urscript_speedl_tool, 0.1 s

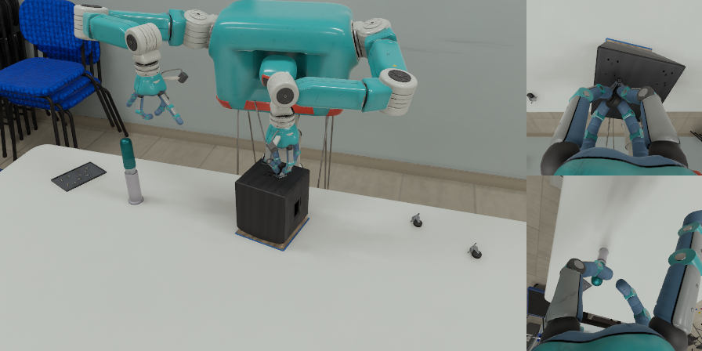R -301 632 1261, 0 100 -1, -58 -1 -81, 11, tips 0 -12 111, 97 0 108, 0 13 111, -96 0 108. L 41 711 1128, 0 100 1, -89 1 -46, 19, tips 0 15 124, 13 0 122, 0 -18 123, -14 0 123. Base. Camera 1693, -1 55 84, 100 1 0

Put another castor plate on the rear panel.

speedl(in_tool([0.000, 0.000, 0.000, 0.00, 0.00, 0.00]), a=5) # right
rq_move(232) # right
set_thumb([0.000, 0.000, 0.000]) # right
set_index([0.000, 0.000, 0.000]) # right
set_middle([0.000, 0.000, 0.000]) # right
set_ring([0.000, 0.000, 0.000]) # right
speedl(in_tool([-0.161, 0.119, 0.009, 0.00, 0.03, -1.38]), a=5) # left
rq_move(247) # left
set_thumb([0.000, 0.000, 0.000]) # left
set_index([0.000, 0.000, 0.000]) # left
set_middle([0.000, 0.000, 0.000]) # left
set_ring([0.000, 0.000, 0.000]) # left
set_base([0.000, 0.000, 0.00])
